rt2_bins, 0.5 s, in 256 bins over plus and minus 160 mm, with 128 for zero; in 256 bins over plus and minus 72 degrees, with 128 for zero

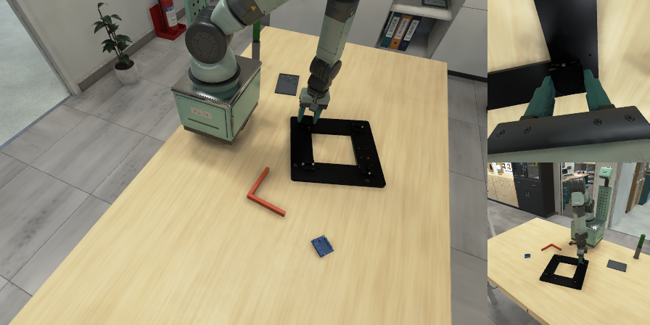R 296 117 57, -8 2 -100, -94 -33 7, 46. Camera 394 -654 743, -26 55 -79, 91 42 -1

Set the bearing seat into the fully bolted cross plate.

0 129 127 123 128 128 128 157
